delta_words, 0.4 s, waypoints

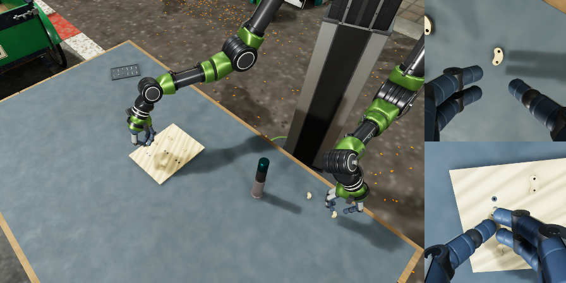R -264 906 724, 0 100 0, 69 0 72, 0, tips 0 -8 145, 12 7 147, -12 7 147. L 423 916 451, 0 100 0, 90 0 -44, 26, tips 0 22 145, 12 -21 146, -12 -20 146. Base. Camera 992, 0 78 63, 100 0 0

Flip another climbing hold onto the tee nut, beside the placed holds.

R right 4 down 55t500508496i500492497m500494497 L right 0 close 1t500499500 B500500500
